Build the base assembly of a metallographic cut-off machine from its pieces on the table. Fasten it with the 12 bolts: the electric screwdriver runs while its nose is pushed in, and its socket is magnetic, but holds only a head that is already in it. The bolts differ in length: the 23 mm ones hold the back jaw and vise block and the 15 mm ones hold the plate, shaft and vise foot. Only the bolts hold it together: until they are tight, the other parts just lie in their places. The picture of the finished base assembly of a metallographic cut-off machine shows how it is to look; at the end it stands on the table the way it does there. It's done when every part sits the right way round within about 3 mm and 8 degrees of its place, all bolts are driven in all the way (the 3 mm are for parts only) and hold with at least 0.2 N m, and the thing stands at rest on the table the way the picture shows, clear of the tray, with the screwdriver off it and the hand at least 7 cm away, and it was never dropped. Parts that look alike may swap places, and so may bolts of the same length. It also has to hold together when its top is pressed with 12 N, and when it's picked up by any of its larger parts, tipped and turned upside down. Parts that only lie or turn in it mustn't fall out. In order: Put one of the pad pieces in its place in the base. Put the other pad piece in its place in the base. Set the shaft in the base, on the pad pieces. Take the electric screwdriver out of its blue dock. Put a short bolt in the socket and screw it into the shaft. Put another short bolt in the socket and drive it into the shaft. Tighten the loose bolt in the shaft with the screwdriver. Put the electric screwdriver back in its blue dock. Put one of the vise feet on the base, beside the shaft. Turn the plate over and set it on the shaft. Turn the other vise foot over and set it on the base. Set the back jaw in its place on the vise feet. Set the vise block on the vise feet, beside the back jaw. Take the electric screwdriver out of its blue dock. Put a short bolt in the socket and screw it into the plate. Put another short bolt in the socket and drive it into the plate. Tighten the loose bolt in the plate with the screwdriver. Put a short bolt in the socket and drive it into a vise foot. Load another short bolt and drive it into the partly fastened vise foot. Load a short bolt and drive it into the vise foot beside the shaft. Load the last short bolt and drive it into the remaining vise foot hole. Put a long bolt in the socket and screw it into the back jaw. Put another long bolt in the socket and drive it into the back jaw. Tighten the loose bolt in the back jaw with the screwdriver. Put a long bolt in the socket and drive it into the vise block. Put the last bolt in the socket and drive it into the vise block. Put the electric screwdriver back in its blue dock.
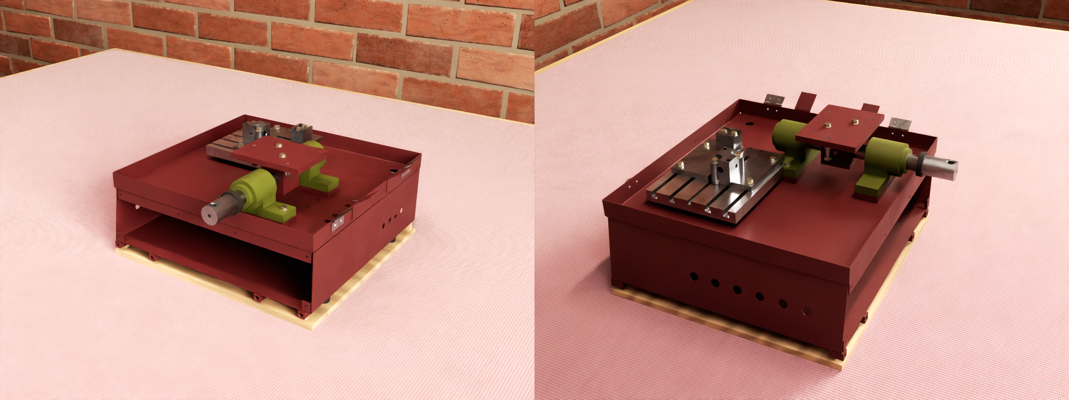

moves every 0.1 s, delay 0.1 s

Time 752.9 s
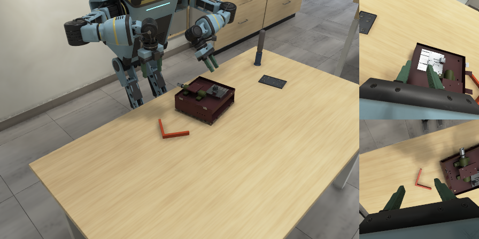C539 R468688568500600500576500566076e389639568 L546710618552579467446500416040e565662693

R538502533500518500496 L526490540507499510500
R537500533500518499500e541491499 L526490540507499510500
R536498533501517499500 L527489540506500509500e516488547
R533497532501516500500 L527488542506500509500
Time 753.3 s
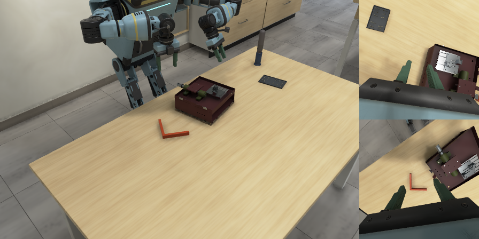C539 R484688582500600500590500543072e406635567 L557705636539588475447500415040e575658713

R530497530500515499500 L528484542506500509500
R522504522500512500500 L526492544507500510500
R518500514500508500503 L526489543507500510500
R510499507500504500500 L525488542507500510500
